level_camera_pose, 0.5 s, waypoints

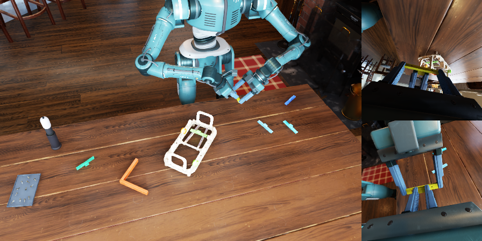R 283 909 1049, 68 71 19, 27 0 -96, 17. L 299 914 1053, -68 71 -19, 28 1 -96, 81. Base. Camera 1074, 2 72 69, 100 -2 0
R571727512568571519527500404017 L575729513432571481528501404081 B500500500

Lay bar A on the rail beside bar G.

R571727512568571519527500404000 L575729513432570480528500404110
